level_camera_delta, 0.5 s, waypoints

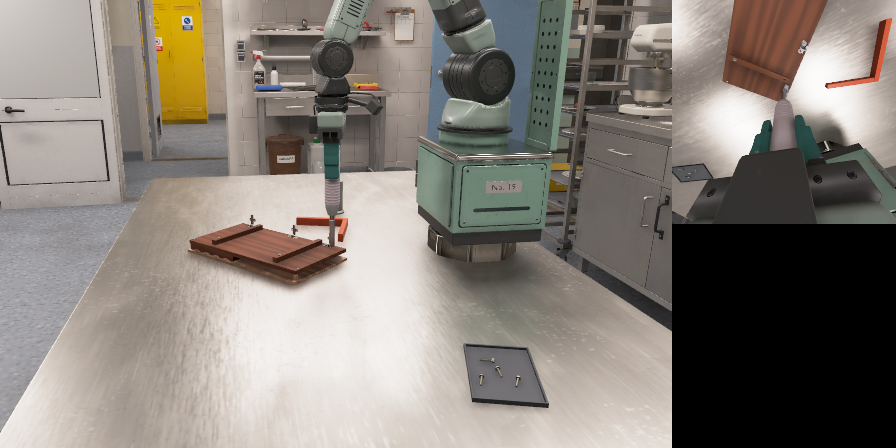R -6 249 1200, 1 100 0, 8 0 100, 32. Camera 443, 0 29 96, 100 0 0

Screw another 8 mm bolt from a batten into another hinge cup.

R489500485511500493469
